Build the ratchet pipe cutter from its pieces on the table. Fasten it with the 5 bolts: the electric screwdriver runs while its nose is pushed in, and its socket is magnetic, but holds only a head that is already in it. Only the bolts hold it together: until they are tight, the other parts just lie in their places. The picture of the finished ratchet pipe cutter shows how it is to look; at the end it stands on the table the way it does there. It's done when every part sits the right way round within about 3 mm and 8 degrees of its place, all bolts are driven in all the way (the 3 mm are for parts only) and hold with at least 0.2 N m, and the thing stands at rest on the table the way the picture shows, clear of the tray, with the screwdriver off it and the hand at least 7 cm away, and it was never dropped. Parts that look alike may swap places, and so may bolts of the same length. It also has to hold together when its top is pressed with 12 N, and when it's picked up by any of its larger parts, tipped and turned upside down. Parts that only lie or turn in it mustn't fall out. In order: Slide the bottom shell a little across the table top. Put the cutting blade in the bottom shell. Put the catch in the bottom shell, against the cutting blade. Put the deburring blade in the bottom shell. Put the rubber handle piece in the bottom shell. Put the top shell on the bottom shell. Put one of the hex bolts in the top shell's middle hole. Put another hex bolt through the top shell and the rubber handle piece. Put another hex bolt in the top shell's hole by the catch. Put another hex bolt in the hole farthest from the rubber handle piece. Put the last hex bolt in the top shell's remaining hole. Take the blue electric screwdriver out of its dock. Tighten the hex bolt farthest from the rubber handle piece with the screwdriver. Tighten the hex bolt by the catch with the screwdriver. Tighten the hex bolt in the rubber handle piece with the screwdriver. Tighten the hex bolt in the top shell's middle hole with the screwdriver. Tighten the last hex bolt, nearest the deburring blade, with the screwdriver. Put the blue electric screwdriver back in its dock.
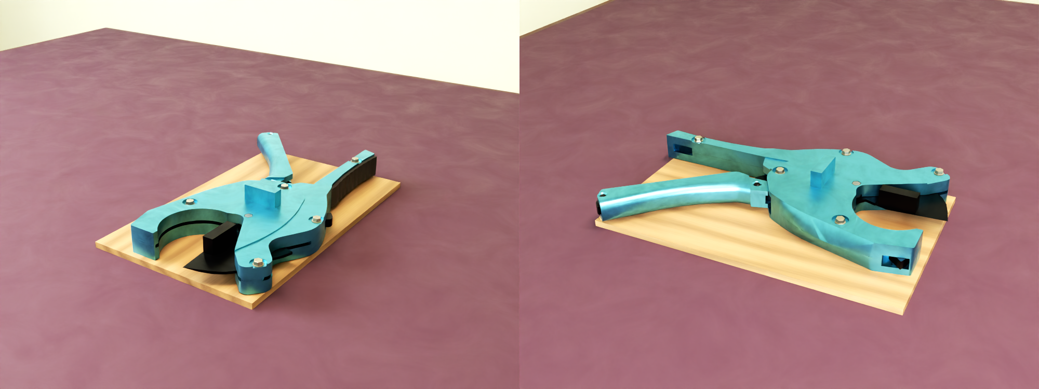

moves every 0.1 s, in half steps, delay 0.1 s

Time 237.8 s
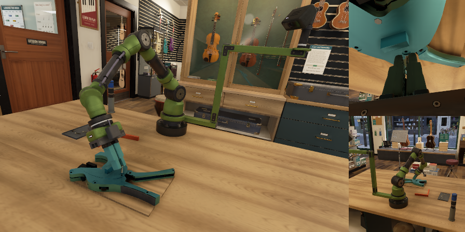C518 R467582366546584472553500585008e465488440

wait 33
R500502500
R500506500500502500500
R502508500500504498500
R502510500
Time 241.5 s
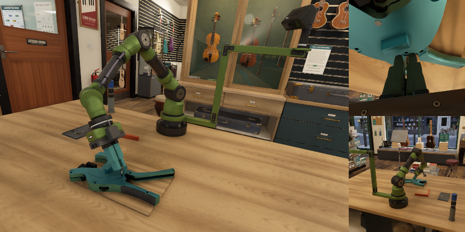C518 R467583366546584471554499584008e465488440

R500510498500502498500
R500508498
R500506500
hold
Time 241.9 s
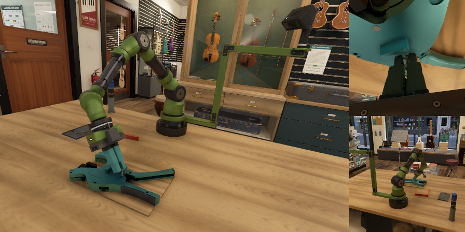C518 R467585366547584471555499584008e464489439

R500502500
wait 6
R500500500500500500514
R500500500500500500508
hold
hold
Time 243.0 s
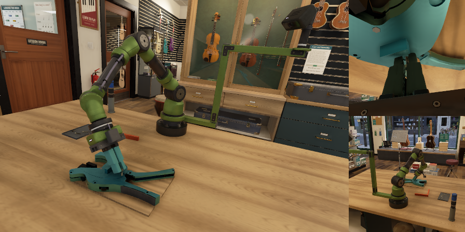C518 R468585366547584471555499584008e464489439

hold
hold
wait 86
R500498500
R500492500
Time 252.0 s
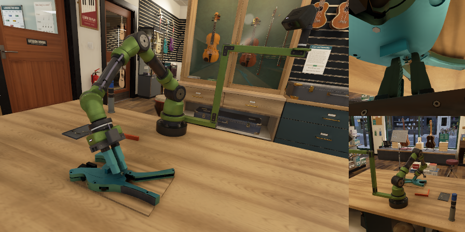C518 R468585366547584471555499584016e464489439

R495480503502500500500
R491470507506502501500
R479462519514504502500
R466460533524506504500
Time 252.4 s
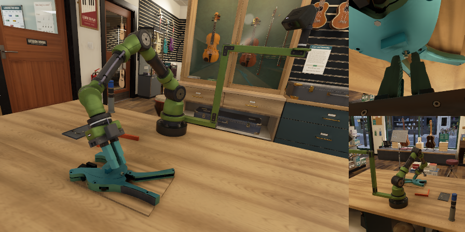C518 R465579368545585475556495583016e466486441

R452462547534510506500
R437470558541512507500
R428478567545514510500
R425488571547516512500
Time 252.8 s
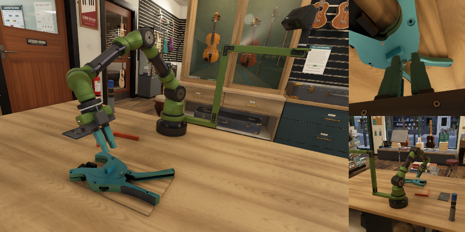C518 R453572380539592496564476573016e468485440

R423494572548516514500
R423496572548516516500
R423500572547516520500
R421504572547516522500
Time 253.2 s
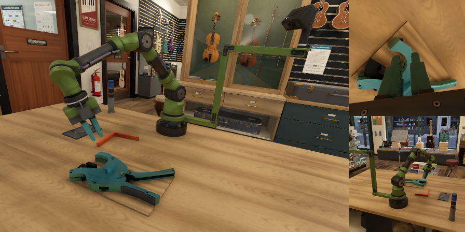C518 R438571393531593520574463556016e467488437

R421506570545516524500
R421506570544514526500
R421510570542514527500
R422516568541512531500
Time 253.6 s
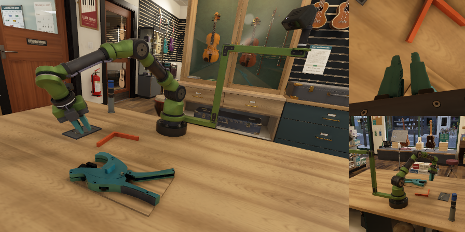C518 R422572408519586547586463535016e464495432

R424520568539512533500
R424522568537510533497
R426526567535508534507
R429530563533506534500
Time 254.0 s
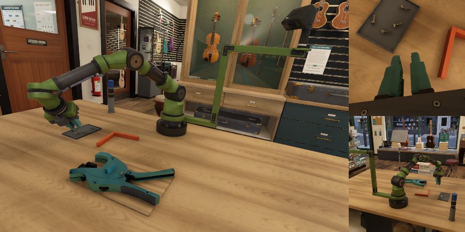C518 R405576423505573568596477518016e461504427

R434532556529506531500
R443532547526504529500
R458526535519502521500
R472518524512500514500
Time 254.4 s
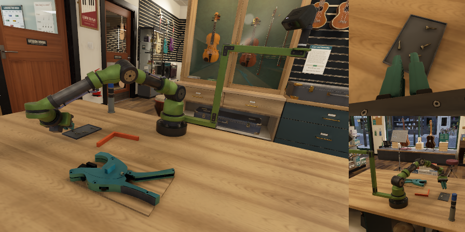C518 R393583434494557582599496511013e456516424

R486510514507500509500
hold
hold
hold
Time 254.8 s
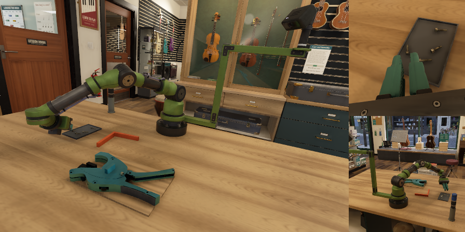C518 R390584436491553584599501510013e455520423

hold
R500500500
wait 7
R499502504
R498506510500504500500
R496512522500506500500
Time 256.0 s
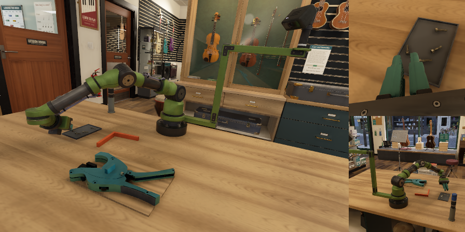C518 R390585437491553584599501510013e455520423

R496520536500510500500
R497524542500512500500
R497522540500510500500
R499518532500506500500
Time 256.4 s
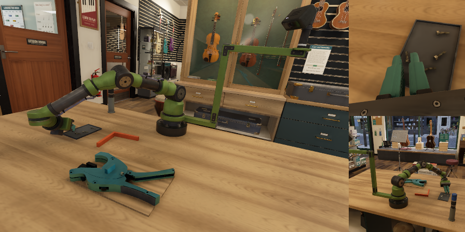C518 R389589444497553585600501503013e452522425

R498516522
R498512512
R499506504
hold
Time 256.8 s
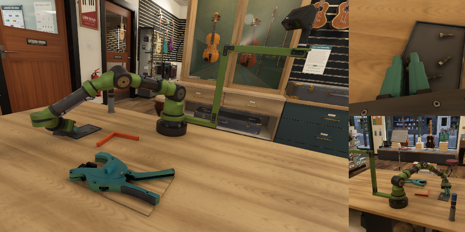C518 R389592448499553585600501501013e450522427

R500504500500500500487
hold
hold
hold
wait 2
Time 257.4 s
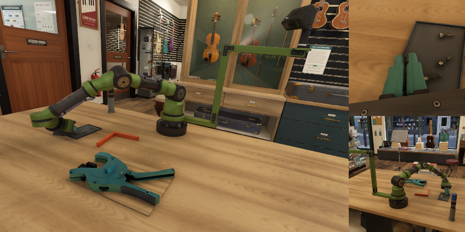C518 R389592448499553585600501501008e450523427

hold
hold
hold
hold
R500504500498500500500
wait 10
R500500500
R500494500
R505482497
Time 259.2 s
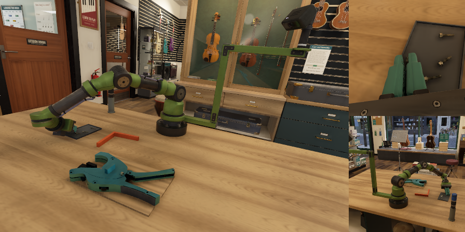C518 R389592448499553585600500501008e450522427

R512468490496500501500
R522460477491500505500
R536458466485502506500
R551460452481502507500
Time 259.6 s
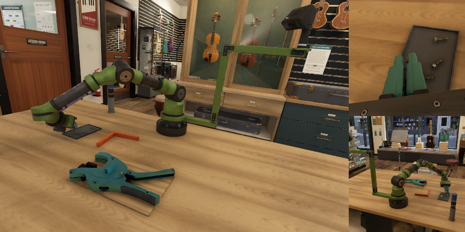C518 R392585445498557582600503501008e455512427

R563466442476502508500
R569472437472504508500
R572476435472504508500
R572478435472504508500
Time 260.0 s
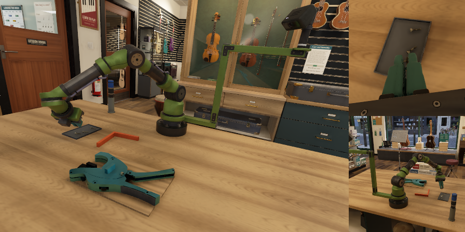C518 R404578434496569572600508498008e463500428

R570482433470504507500
R570484433470504507500
R572484433472504508500
R572486431470506507500
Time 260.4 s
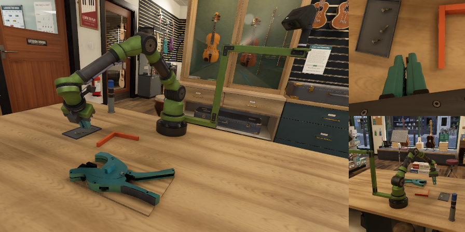C518 R419574420493583556599513494008e473488432

R575490429471506505500
R575490427471506505500
R577490426469506505500
R577492426467506505500
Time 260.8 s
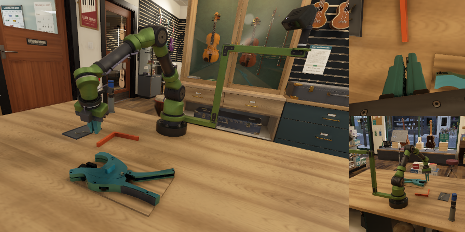C518 R437572403490593535598516486008e484479437

R579496426467506505500
R580498424469506505500
R580498424469506503500
R579500426467506503500
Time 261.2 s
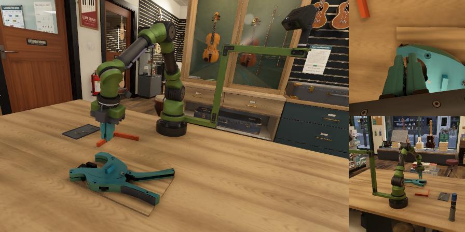C518 R452571389488598515596516479008e490476440

R579502426467506503500
R580506424467506503500
R580506424467506501500
R578508424467506501500
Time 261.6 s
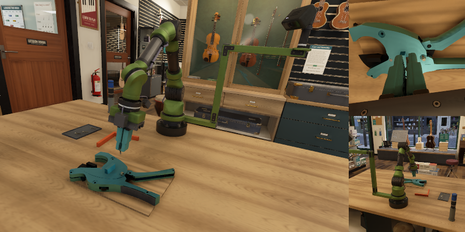C518 R469571373486599492595512471008e496474441

R577512426468506499500
R572520433470506499500
R562528444474504500500
R546532457480504499500
